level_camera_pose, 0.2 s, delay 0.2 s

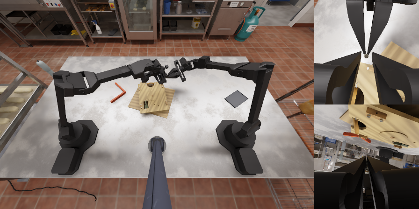R 71 529 527, -90 37 -22, 34 29 -90, 2. L 53 504 512, 45 78 43, 34 30 -89, 15. Head 0 60. Camera 1412, 0 87 50, 100 0 0
R518632382410537478534529410002 L513626378545578543534530411015 E500500

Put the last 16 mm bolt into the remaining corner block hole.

R518632382410537478534529410000 L514627378
